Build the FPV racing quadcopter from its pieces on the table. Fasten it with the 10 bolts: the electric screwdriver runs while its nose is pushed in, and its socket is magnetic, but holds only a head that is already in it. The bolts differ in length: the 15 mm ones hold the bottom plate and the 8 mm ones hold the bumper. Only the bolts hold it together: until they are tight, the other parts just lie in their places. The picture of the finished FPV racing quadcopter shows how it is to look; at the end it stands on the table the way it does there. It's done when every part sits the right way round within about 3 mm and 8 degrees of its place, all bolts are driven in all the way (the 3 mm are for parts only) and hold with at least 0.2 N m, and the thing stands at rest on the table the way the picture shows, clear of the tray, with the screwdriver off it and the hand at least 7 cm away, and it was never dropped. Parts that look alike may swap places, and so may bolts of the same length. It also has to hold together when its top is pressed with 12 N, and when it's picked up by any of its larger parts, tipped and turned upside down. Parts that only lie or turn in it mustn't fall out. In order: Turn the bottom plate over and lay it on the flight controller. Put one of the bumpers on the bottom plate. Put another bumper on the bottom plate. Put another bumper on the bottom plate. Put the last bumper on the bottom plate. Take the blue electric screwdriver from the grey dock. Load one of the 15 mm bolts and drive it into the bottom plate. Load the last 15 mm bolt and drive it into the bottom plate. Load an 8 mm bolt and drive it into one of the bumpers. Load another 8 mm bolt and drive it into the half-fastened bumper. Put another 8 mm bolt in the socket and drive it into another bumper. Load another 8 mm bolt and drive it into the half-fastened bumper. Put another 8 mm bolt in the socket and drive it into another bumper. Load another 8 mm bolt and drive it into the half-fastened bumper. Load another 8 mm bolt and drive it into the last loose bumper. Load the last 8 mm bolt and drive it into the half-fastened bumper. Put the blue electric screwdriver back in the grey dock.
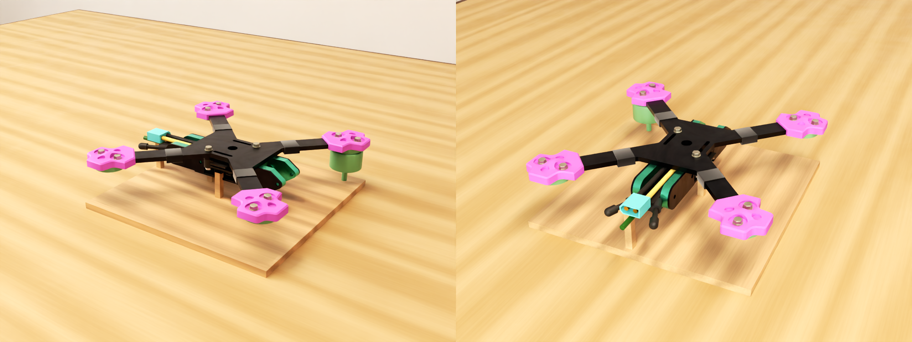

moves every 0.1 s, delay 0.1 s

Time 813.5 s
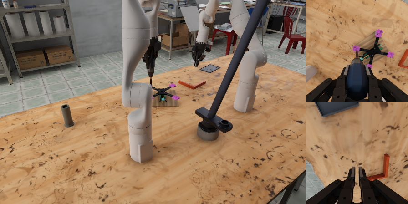C532 R573656618484597481545490411008e590528572 L493619517501600500553499585034e486505446

R520501525500529491500
R520501526500530492500
R521503526501531492500
R521504526502531493500
R520506525501530494500
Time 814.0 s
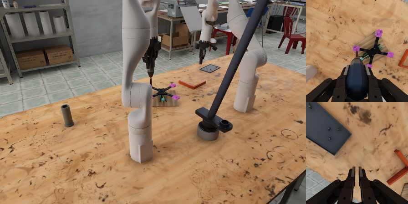C532 R584657632490599489488488401008e585533575 L493619517501600500553499585034e486505446

R521508524501529494500
R519509524502529494500
R518512524503530495500
R516513522503528495500
R515513519503524496500
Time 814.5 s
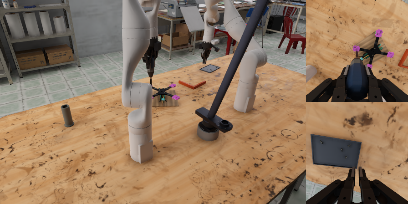C532 R594662645496600496437494423008e581541581 L493619517501600500553499585034e486505446

R511513514503518497500
R510513511502513498500
R505511506501508499500
R503509503501504500500
R501507500
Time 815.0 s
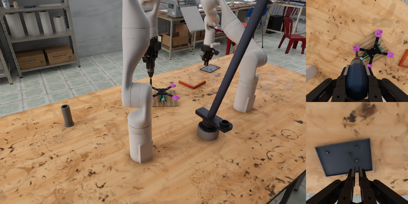C532 R599669651500600499419500442008e578549586 L493619517501600500553499585034e486505446

R501505499
R500502500
hold
hold
hold
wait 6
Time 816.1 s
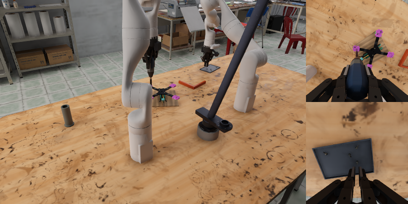C532 R599670651500600500418500442008e578549587 L493619517501600500553499585034e486505446

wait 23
R500501500
R500503500
R500507500
R500509499500499500500
R500508499
R500505500
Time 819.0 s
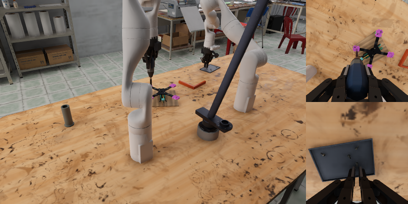C532 R599673650500600500419499441008e578550587 L493619517501600500553499585034e486505446

R500504500
hold
R500502499
hold
hold
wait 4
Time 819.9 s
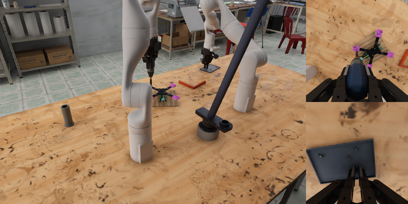C532 R599675650500600500419500441008e578551588 L493619517501600500553499585034e486505446

hold
hold
hold
hold
hold
R500500500500500500495
hold
hold
R500500500500500500495
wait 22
R500498500
R501496501
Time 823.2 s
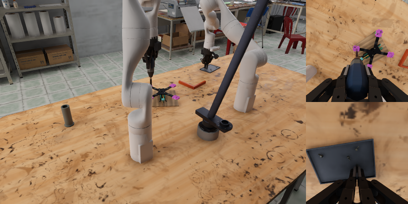C532 R599675650500600500419500441002e578551588 L493619517501600500553499585034e486505446

R500491500500498500500
R499488499499497500500 L502498501501500500500
R497485497499493501500 L505497504502501498500
R495484494498488502500 L510494507504502496500
R494483491498482502500 L514491512506502495500
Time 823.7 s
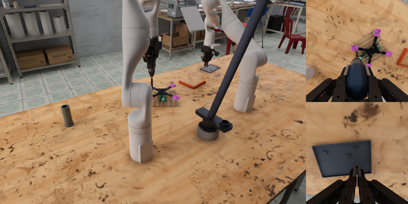C532 R598669649499600499424498435002e579548586 L495618519502600502554497584034e486505446

R491485488498478503500 L519487515508502493500
R490488485497474504500e517483494 L522485519510503491500
R489492483497471505500e526482496 L525483522512504489500
R489494483498470506500e532482498 L526483522513504489500
R488494484498470506500e533484498 L525484521513504490500
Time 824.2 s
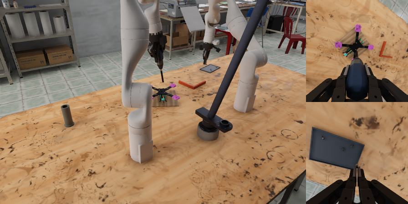C532 R593663642494600493462491408002e587540583 L506612528518597519557474578034e485504441

R489495484498470506500e531488499 L521486518511503492500
R488496483499470507500 L518488514509502493500
R488497483499471508500 L513491511507502494500
R488497483499471508500 L508494508505502496500
R488498482500471508500 L505497504
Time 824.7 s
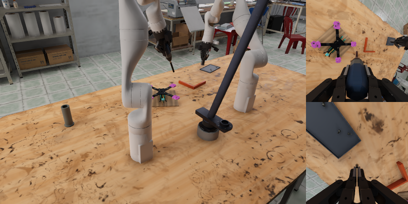C532 R587660633488598485517488402002e600534582 L516606536531589533556455570034e483504438

R488499482501471509500 L503498502501500499500
R489500483501471509500
R489500483500471510500
R487499483501471510500
R488501482502471511500
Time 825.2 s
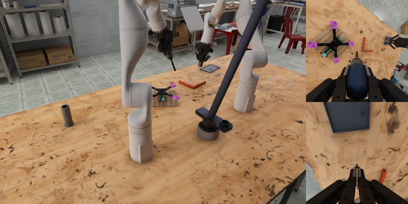C532 R581660624481596478567496426002e607532582 L517605537532588534556453569034e483504438

R488501482502471511500
R489500483502472511500
R488500482503472512500
R489501482503472513500
R488500482504472513500
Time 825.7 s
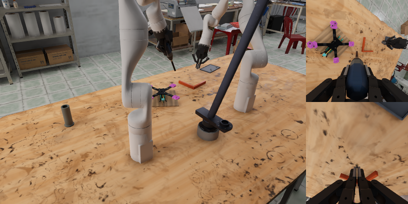C532 R575660614475592471594516471002e614532584 L517605537532588534556453569034e483504438

R488500482504473513500
R487500483504473514500e518505505
R487500483505473515500
R487500482505472515500
R487500482505473515500
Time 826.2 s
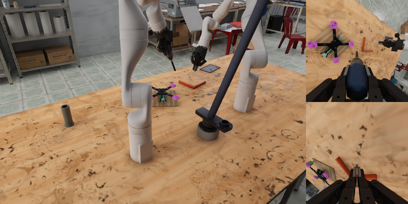C532 R568660604469588464589540522002e623534586 L517605537532588534556453569034e483504438

R487499482506473516500
R487499482507473517500
R487500482507473517500
R487500482507474517500
R487500481507474518500
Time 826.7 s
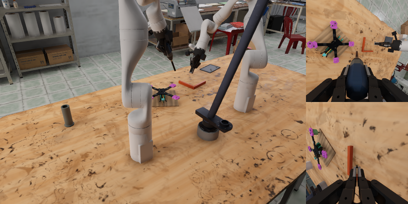C532 R561660594464583457551556565002e631539590 L517605537532588534556453569034e483504438

R487499482507475518500e520518510
R487499482507476518500
R487500482508476519500
R487500483509476519500
R487500482509477519500
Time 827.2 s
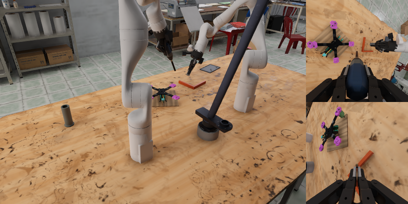C532 R554660585458576450495553585002e640548595 L517605537532588534556453569034e483504438

R488500482509477519500
R488501482509477520500
R488502482510478521500
R490502482510480520500
R491501484509482518500
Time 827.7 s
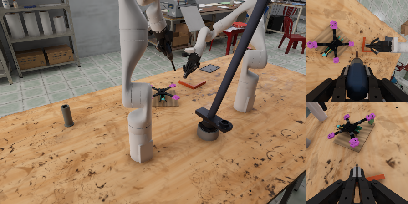C532 R548660575453569444444526579002e647560601 L517605537532588534556453569034e483504438

R492501488507484516500
R493501489506487513500
R495501492504492509500
R497500495503495505500
R499500498501497503500
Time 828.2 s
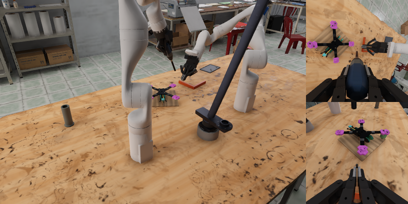C532 R544661569451564441424502565002e651572605 L517605537532588534556453569034e483504438

hold
R500500500500500500500
hold
hold
hold
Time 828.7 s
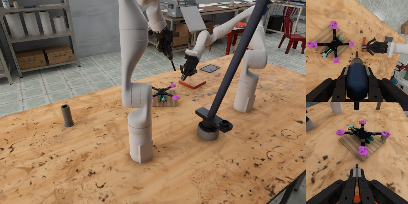C532 R544661569451564440423500564002e652573605 L517605537532588534556453569034e483504438

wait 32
R500500500501499501500 L502500501
R500501500 L504502504500501501500
R500501500502499502500 L507506507501503502500
R500500500503498504500 L510508511501505503500
R499499501505497505500 L515511516502506504500
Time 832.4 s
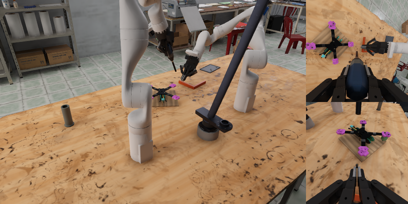C532 R544661569450564441422497562002e652573605 L519608539531589534559454567034e484504440

R498499502505496506500 L518514519502507505500
R498499502506495508500 L519517517502507505500
R498500502507495509500 L516516516502506505500
R498500501508495509500 L514516513501505504500
R498499502507496508500 L512515512501504503500
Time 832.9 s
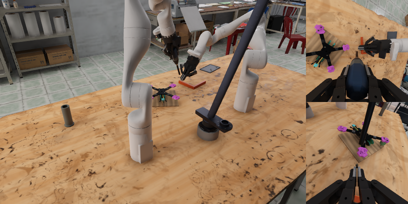C532 R543661569446563444419479554002e656577605 L527616548527591532570459558034e487508453

R499499501505497507500 L508513509501503502500
R499500501504497505500 L505510506
R500500501503498503500 L503506503
R500500501502499502500 L502504501
R500500501 L501501500
